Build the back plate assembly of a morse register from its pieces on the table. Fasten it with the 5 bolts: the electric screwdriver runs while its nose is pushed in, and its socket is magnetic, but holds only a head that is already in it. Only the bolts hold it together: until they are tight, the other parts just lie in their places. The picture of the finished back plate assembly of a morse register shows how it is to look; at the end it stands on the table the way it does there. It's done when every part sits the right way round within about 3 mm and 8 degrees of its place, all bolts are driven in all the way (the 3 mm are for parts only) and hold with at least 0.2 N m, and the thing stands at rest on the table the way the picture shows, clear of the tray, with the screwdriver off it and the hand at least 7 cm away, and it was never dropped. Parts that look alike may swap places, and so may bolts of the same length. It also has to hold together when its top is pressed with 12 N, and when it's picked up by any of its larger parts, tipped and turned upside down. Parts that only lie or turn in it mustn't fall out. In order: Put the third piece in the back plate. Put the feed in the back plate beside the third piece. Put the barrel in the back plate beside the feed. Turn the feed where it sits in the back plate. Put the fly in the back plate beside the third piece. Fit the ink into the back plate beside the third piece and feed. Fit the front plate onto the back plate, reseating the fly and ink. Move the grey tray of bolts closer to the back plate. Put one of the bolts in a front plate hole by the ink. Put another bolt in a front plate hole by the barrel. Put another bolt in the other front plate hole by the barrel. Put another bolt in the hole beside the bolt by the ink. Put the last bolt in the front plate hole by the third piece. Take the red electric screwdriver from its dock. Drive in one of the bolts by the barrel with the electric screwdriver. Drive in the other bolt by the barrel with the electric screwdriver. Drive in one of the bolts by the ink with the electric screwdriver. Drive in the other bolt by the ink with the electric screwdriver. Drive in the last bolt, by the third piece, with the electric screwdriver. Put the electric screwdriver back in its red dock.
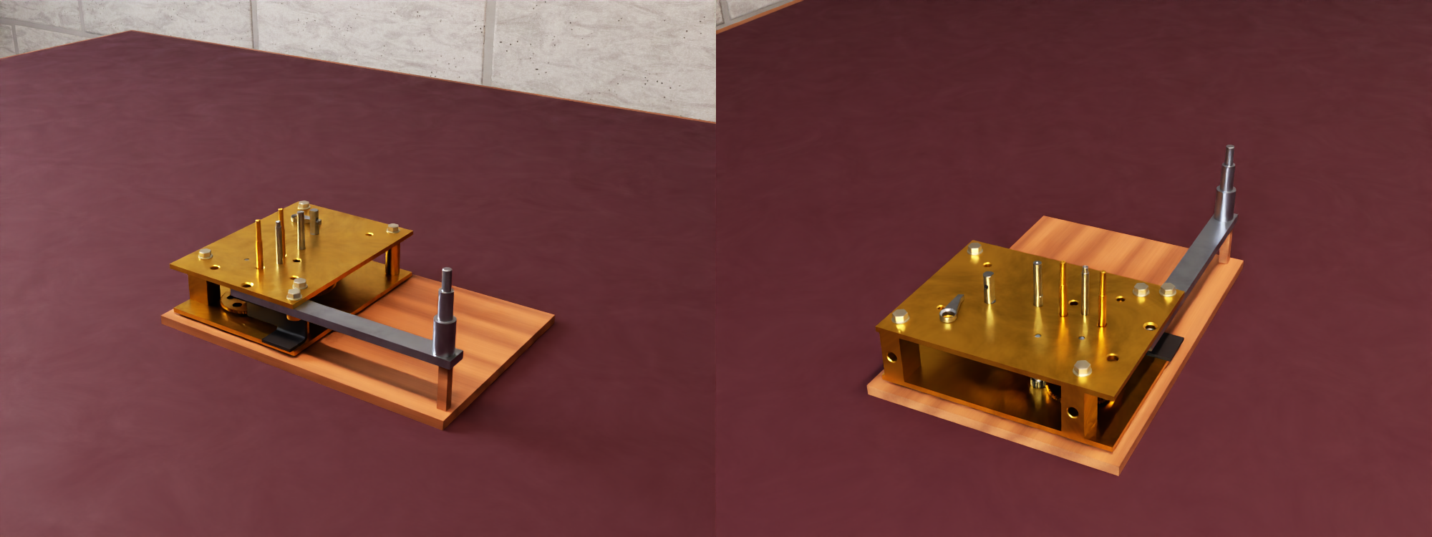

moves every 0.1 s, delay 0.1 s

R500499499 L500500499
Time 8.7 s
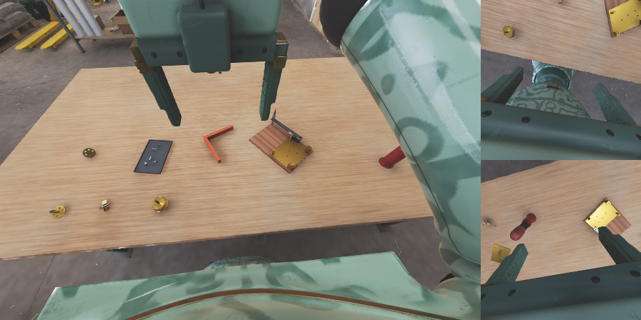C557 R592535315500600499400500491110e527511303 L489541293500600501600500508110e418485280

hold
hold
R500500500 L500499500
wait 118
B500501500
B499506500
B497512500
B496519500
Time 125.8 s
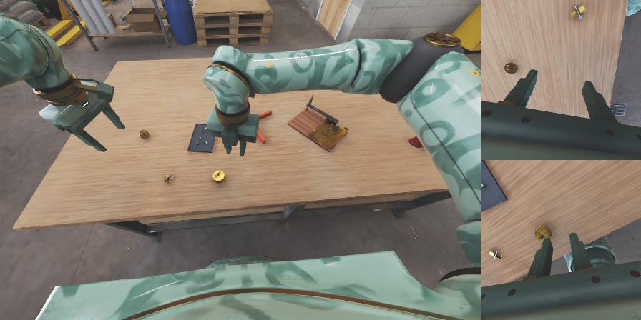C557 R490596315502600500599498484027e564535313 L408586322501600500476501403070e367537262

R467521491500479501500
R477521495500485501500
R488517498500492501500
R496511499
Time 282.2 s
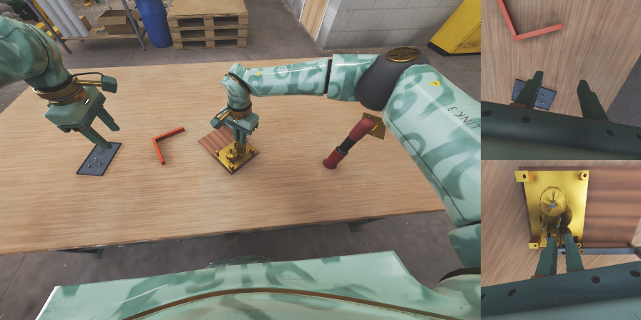C557 R496614343500600500418501558013e558540313 L408586322501600500507500400054e368538263

R500479499
R500474499
R500472500
R499473500500500500540
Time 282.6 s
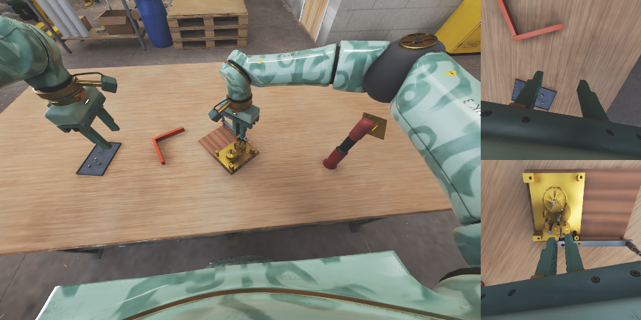C557 R496606343500600500418500558013e559534313 L408586322501600500507500400054e368538263

R499478499500500500540
R500485499500500500540
R501492500500500500520
hold
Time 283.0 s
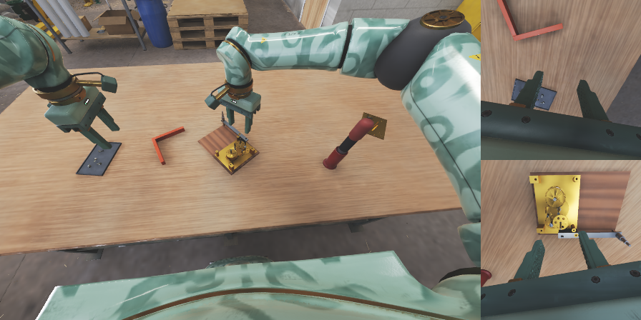C557 R496597343500600500418500558059e560529313 L408586322501600500507500400054e368538263

hold
hold
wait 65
R500501499500502500460
R500503499500506500460
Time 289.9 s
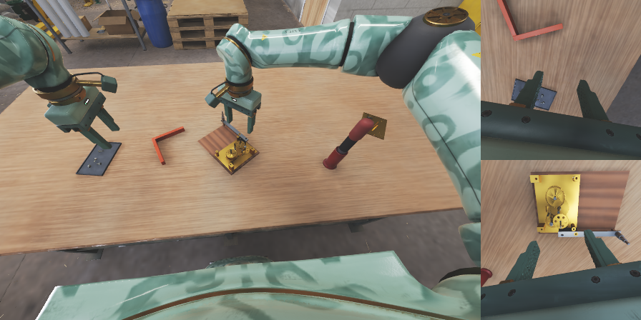C557 R496596343500600500418500558069e560529313 L408586322501600500507500400054e368538263

R500506499499512501460
R501510500499518501481
R502513501499523501500
R501513501499524501500
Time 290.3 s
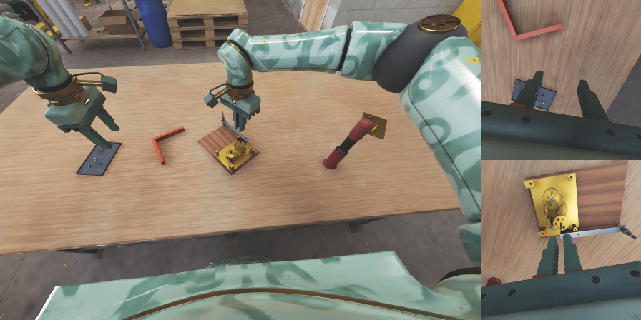C557 R496599343499600499429500570010e560531313 L408586322501600500507500400054e368538263

R501511500499521501500
R501507500499515501500
R501504500499509501500
R501501500
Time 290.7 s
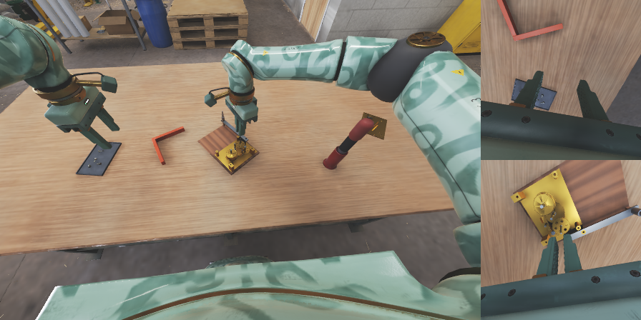C557 R496604344498600497453501588010e561535313 L408586322501600500507500400054e368538263

hold
hold
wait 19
R500501499
R500504499
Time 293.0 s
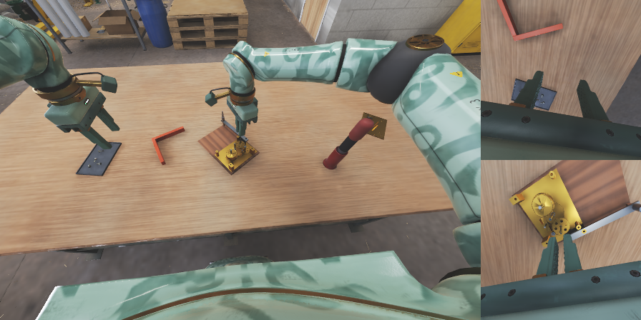C557 R496604344497600497456501590010e561536313 L408586322501600500507500400054e368538263

R500507499
R500509499
R500511499
R500512500
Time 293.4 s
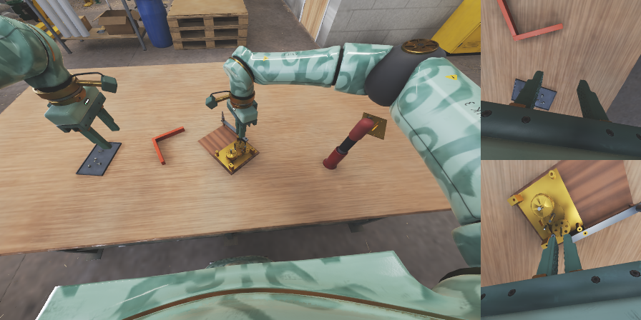C557 R496607343497600497456501590010e561537313 L408586322501600500507500400054e368538263

R500511500
R500509499e499509500
R500507499
R500505499
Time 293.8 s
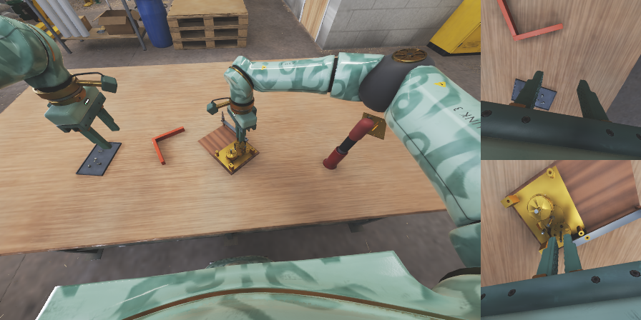C557 R496612343497600497456501590010e560541313 L408586322501600500507500400054e368538263

R500504499
R500503499
R500502500
hold
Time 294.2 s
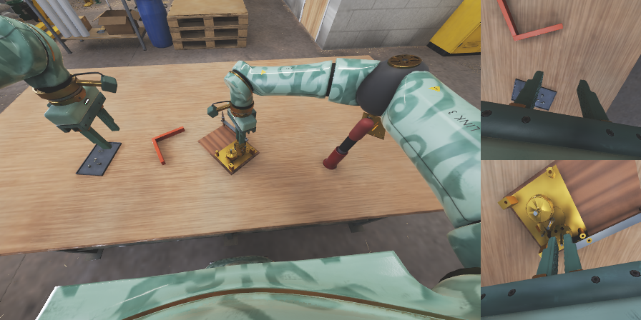C557 R496614343497600497456501590010e560542313 L408586322501600500507500400054e368538263

hold
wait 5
R500500499500500500497
hold
R500500499500500500497
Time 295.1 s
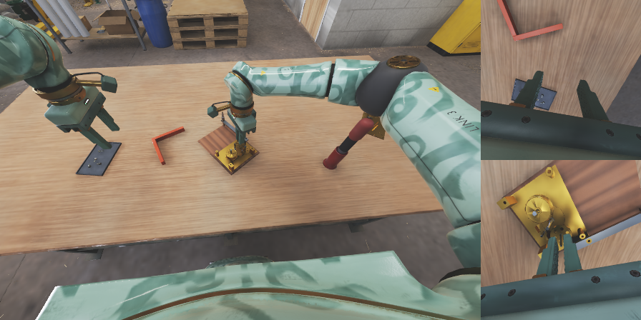C557 R496614343497600497456501590004e560543313 L408586322501600500507500400054e368538263

R500499500
hold
hold
hold
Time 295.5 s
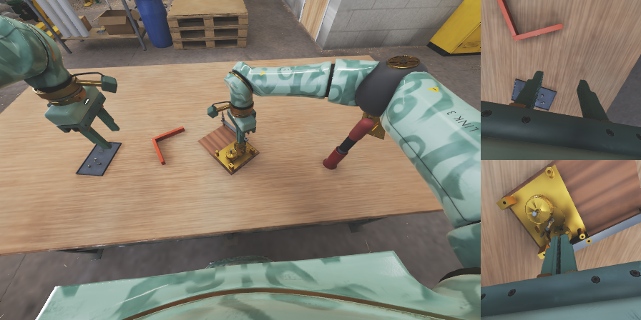C557 R496614343497600497456501590002e560543313 L408586322501600500507500400054e368538263

R500499499500500500508
hold
hold
R501500499500500500508
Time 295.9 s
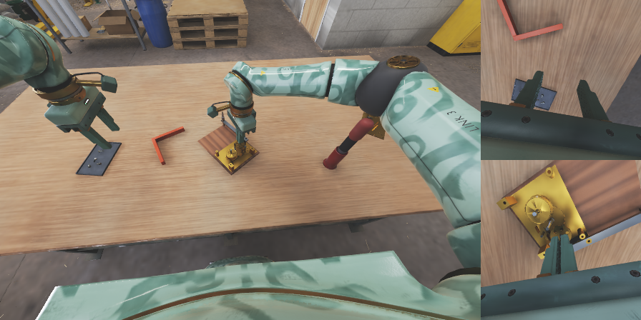C557 R496614343497600497456501590003e560542313 L408586322501600500507500400054e368538263

hold
hold
R500499500
hold
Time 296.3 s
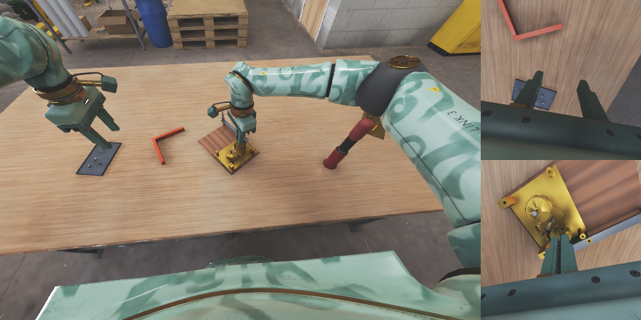C557 R496615343497600497456501590003e560543313 L408586322501600500507500400054e368538263

hold
hold
R500499499500499500490
hold
hold
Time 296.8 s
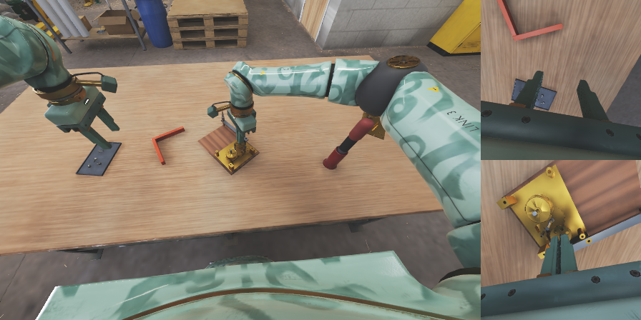C557 R496614343497600497455501589003e560542313 L408586322501600500507500400054e368538263

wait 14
R500500500
R500500500498500499500
R500499501496500499500
R500499501495500498500
